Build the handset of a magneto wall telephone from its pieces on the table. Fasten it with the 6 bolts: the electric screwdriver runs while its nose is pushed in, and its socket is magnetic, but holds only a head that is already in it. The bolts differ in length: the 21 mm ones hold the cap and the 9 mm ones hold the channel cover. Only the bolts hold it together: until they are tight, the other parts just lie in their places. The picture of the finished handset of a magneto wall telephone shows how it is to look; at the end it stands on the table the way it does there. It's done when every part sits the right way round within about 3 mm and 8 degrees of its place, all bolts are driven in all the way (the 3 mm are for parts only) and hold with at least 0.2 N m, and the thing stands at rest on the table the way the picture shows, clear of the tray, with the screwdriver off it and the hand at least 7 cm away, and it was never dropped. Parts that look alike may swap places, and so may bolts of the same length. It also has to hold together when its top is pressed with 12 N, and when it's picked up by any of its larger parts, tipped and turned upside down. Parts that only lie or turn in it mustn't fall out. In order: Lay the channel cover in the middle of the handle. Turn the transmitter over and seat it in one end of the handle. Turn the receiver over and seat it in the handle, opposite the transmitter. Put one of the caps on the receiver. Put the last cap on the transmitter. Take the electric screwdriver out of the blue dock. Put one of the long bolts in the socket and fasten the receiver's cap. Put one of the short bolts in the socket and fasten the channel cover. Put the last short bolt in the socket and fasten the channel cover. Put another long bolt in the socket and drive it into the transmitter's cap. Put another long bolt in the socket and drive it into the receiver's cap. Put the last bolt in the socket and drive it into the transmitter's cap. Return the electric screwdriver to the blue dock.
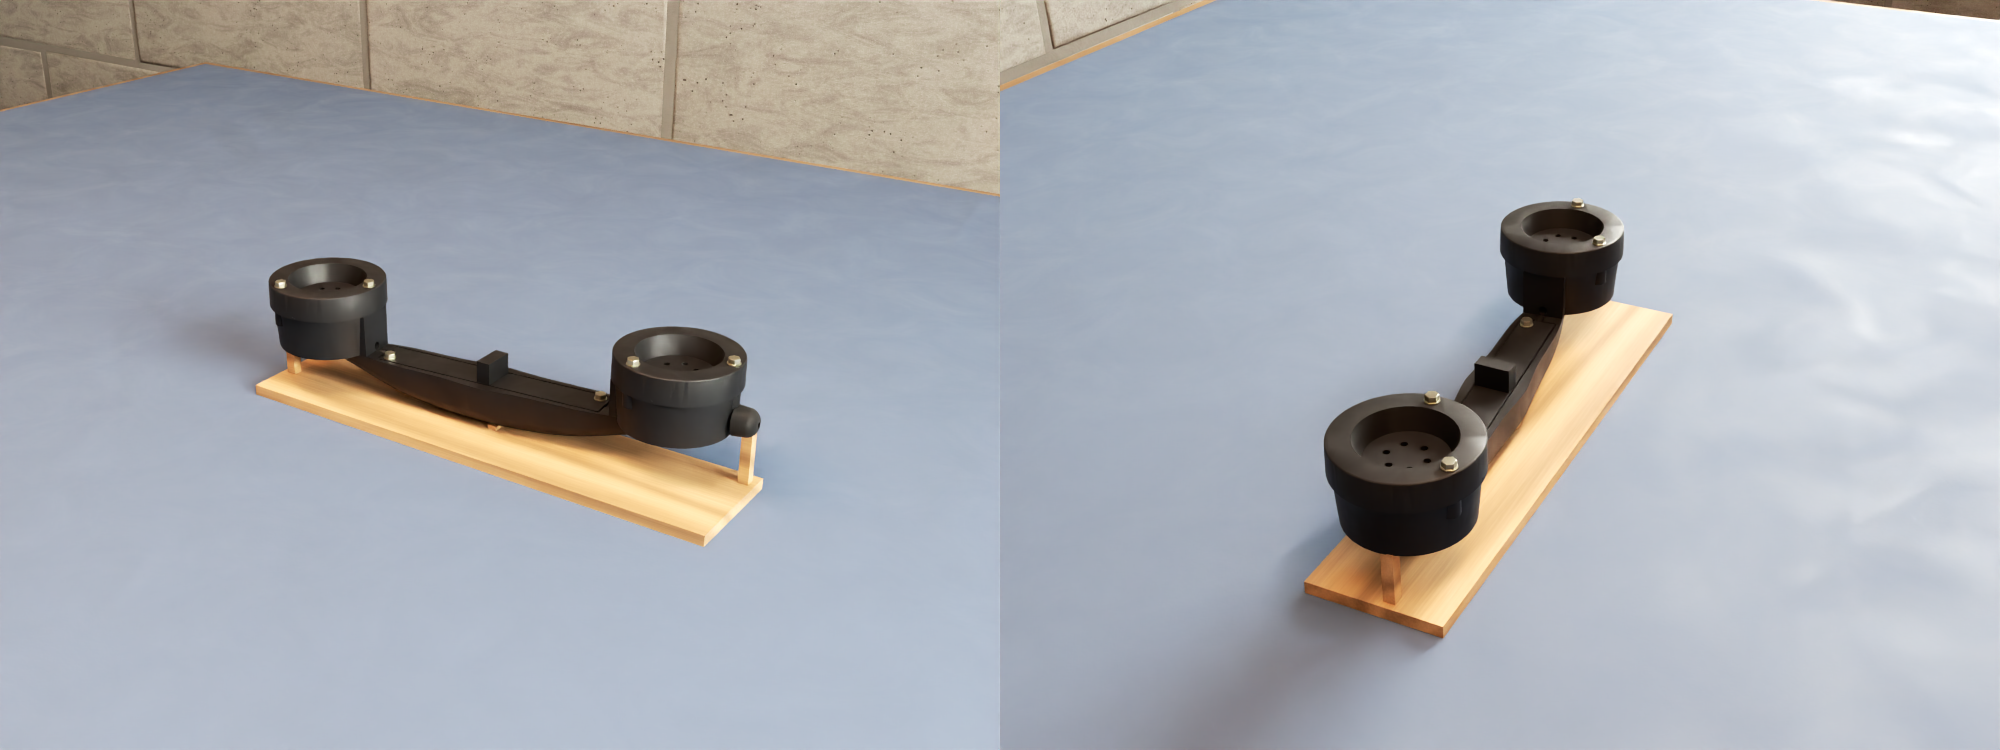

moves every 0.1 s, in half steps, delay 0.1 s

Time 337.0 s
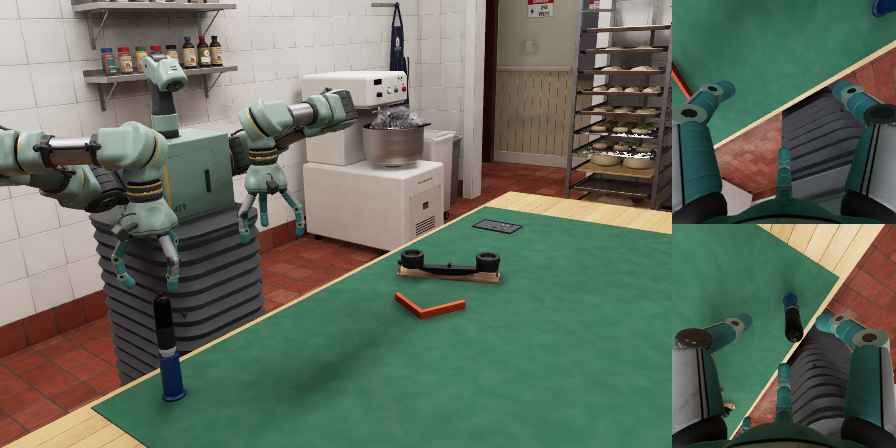C517 R414597503500600501428500569080t500452647i541524646m458524646e346538508 L459596564500600500431500428118t500567647i558466647m442467647e499539626

B500434499
B500436499
B500439500
B500442500
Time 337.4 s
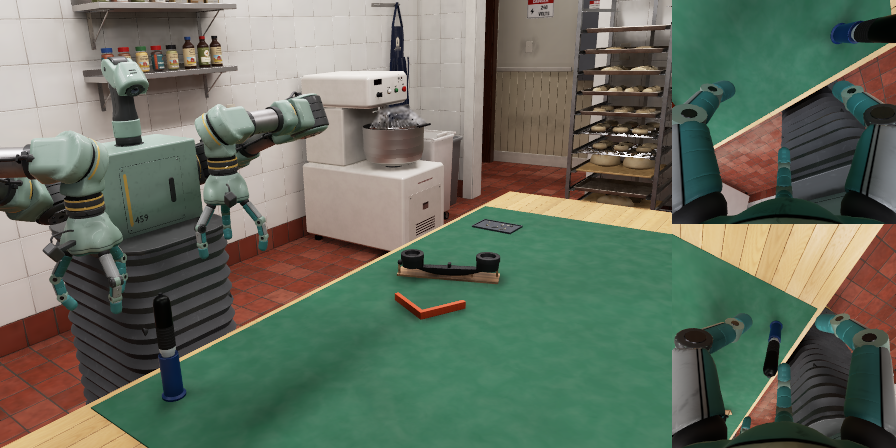C517 R397597483500600501428500569080t500452647i541524646m458524646e328538488 L442596544500600500431500428118t500567647i558466647m442467647e482539605

B500446499
B500450499
B500454499
B500459500
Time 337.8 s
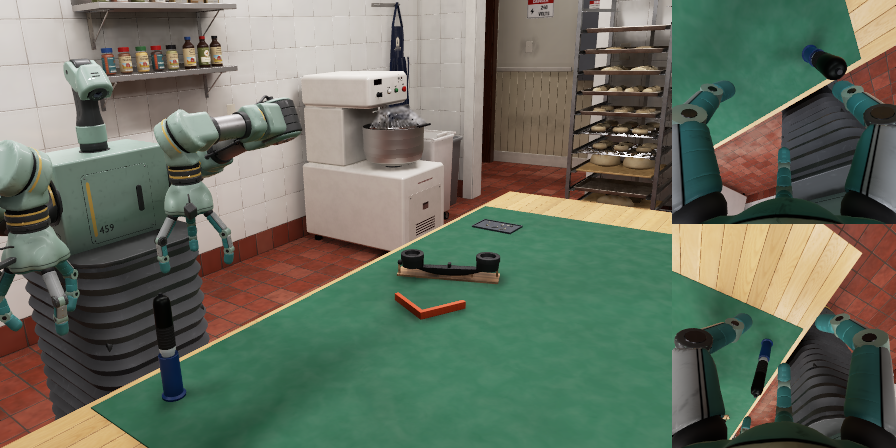C517 R383597467500600501428500569080t500452647i541524646m458524646e314538471 L428596527500600500431500428118t500567647i558466647m442467647e467539588

B500464500
B500469500
B500473499
B500479499
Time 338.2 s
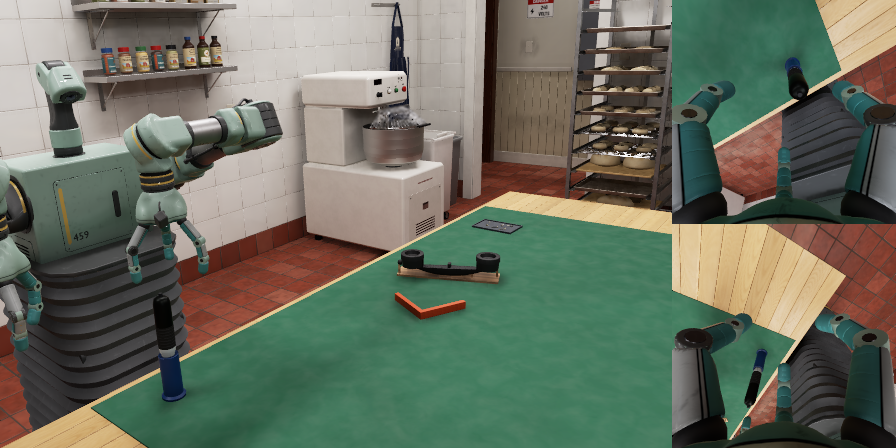C517 R373597456500600501428500569080t500452647i541524646m458524646e304538460 L418596516500600500431500428118t500567647i558466647m442467647e458539577

B500484500
B500490500
hold
hold
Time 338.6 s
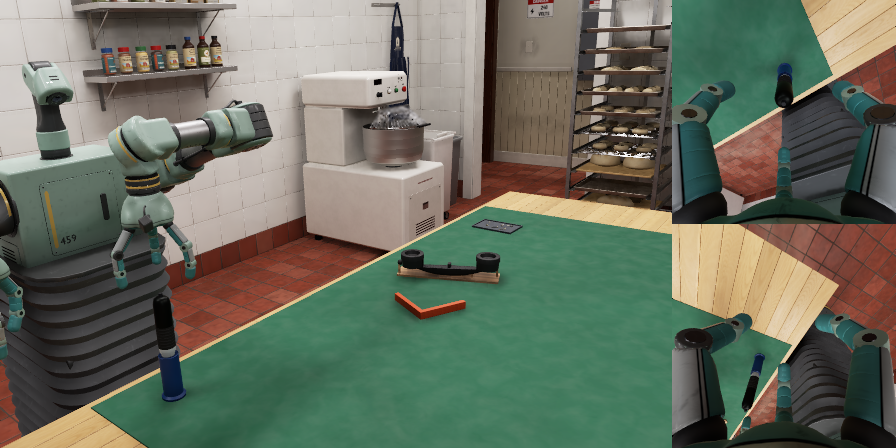C517 R369597451500600501428500569080t500452647i541524646m458524646e299538455 L414596512500600500431501428118t500567647i558466647m442467647e453539571

hold
hold
hold
hold
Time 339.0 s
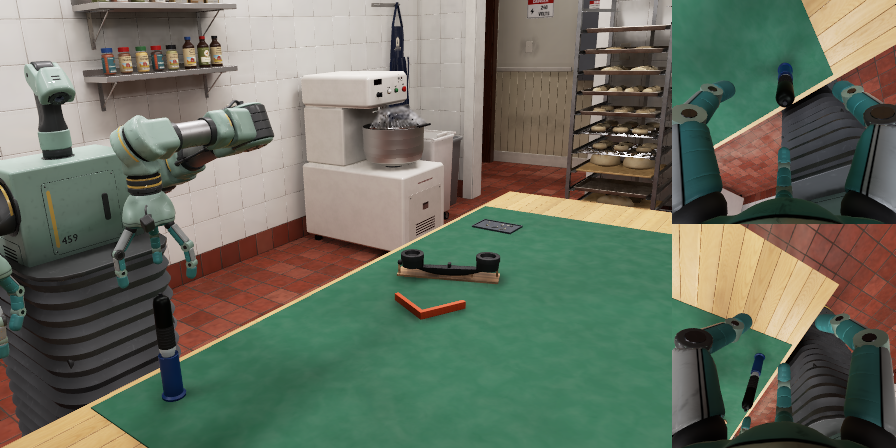C517 R370597452500600501428500569080t500452647i541524646m458524646e299538454 L415596512500600500431500428118t500567647i558466647m442467647e453539571

hold
hold
hold
hold
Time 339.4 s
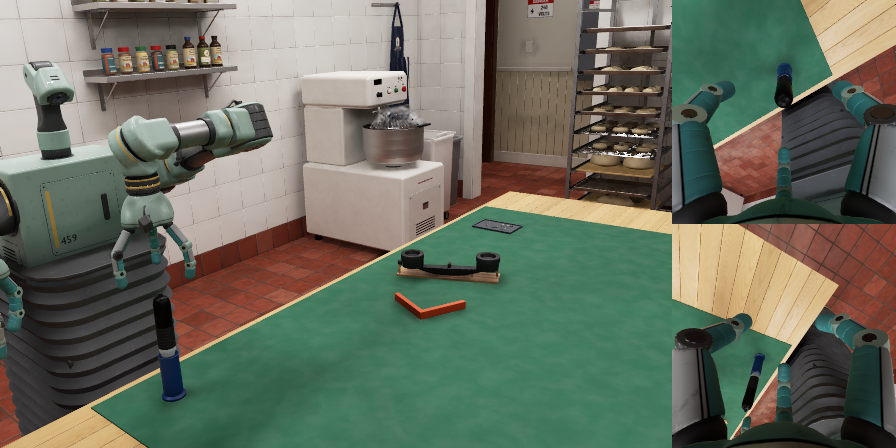C517 R369597452500600501428500570080t500452647i541524646m458524646e299538454 L415596512500600500431500428118t500567647i558466647m442467647e453539571

hold
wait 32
L502508500
L505526493
L506552489500498500500
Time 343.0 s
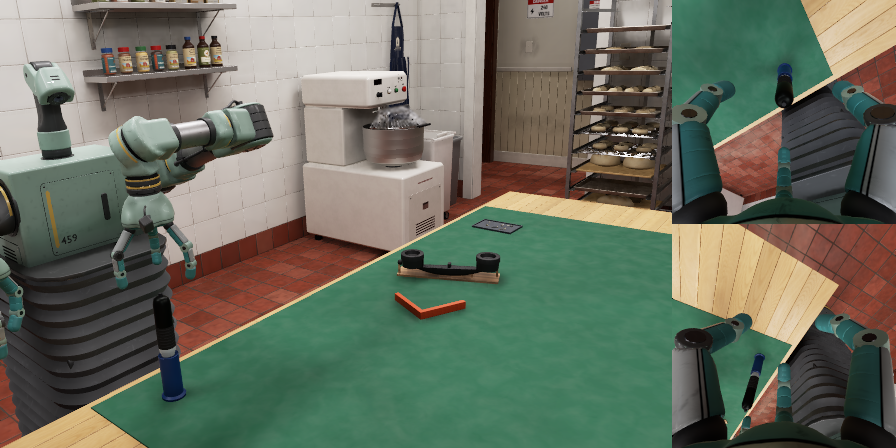C517 R369597452500600501428500569080t500452647i541524646m458524646e299538454 L415596512500600500431500428118t500567647i558466647m442467647e453539571

L508574487
L507588493498498502500
L504592501
L501590506
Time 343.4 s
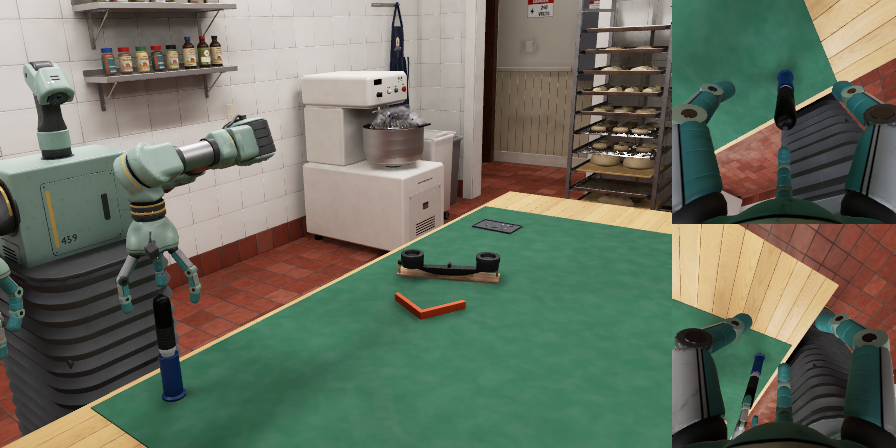C517 R369597452500600501428500569080t500452647i541524646m458524646e299538454 L416609509500600500431500427118t500567647i558466647m442467647e454546568

L497584508
L497574505
L498560502
L500542500
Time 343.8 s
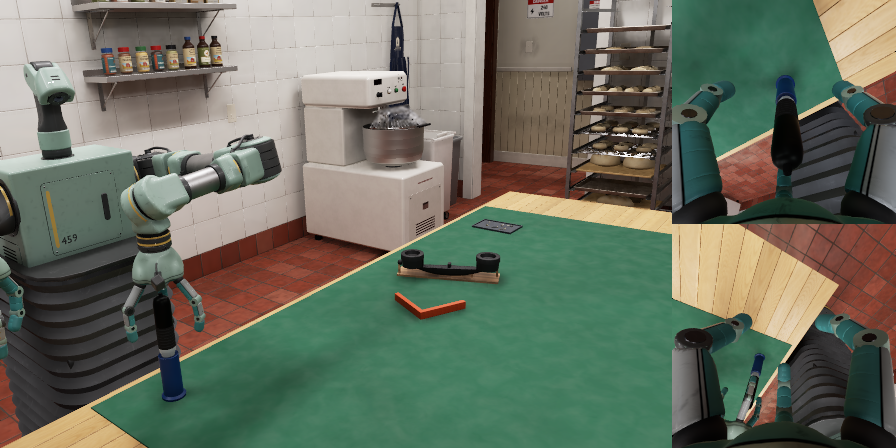C517 R369597452500600501428500569080t500452647i541524646m458524646e299538454 L416623510499600500432499427118t500567647i558466647m442467647e456556567

hold
hold
hold
hold
hold
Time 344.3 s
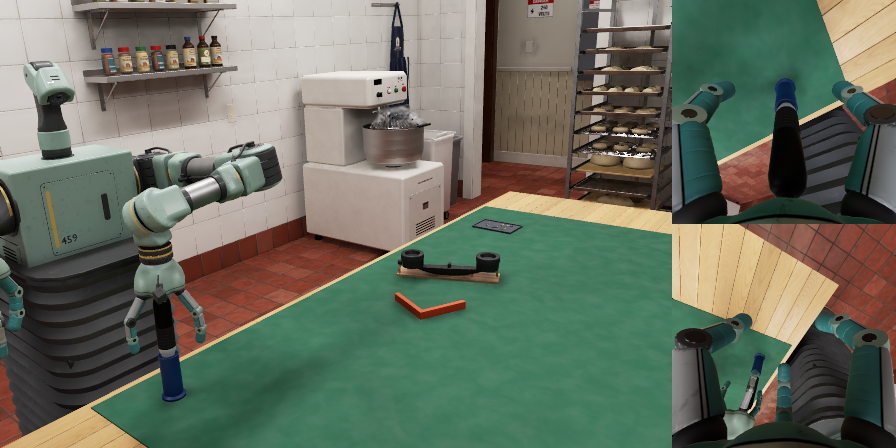C517 R369597452500600501428500569080t500452647i541524646m458524646e299538454 L416627510499600500432499427118t500567647i558466647m442467647e457560567

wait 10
L499498504
hold
hold
hold
hold
hold
L500498502t500498500i498501500m502501500
L498498500t500496500i492505500m504502500
L498498498t500493500i491506500m506504500
Lt500490500i491506500m510506500
L498498500t500491500i492505500m510506500
